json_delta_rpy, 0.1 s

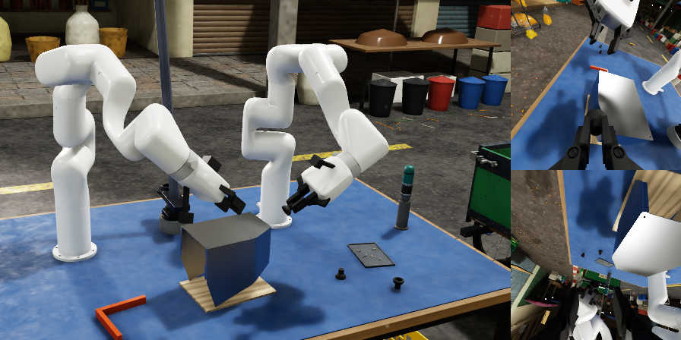R 518 -41 302, 0 73 -68, -94 -23 -25, 46. L 495 162 269, 0 -86 -51, -94 -17 29, 14. Camera 1766 -600 882, -84 42 -34, 43 90 5

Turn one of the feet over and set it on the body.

{"right": {"position": {"x": -0.5, "y": 2.5, "z": 0.5}, "rotation": {"roll": 2.4, "pitch": 3.1, "yaw": -2.2}}, "left": {"position": {"x": -8.7, "y": -7.5, "z": 4.4}, "rotation": {"roll": -3.0, "pitch": 2.6, "yaw": 1.0}, "grip": 0.00}}
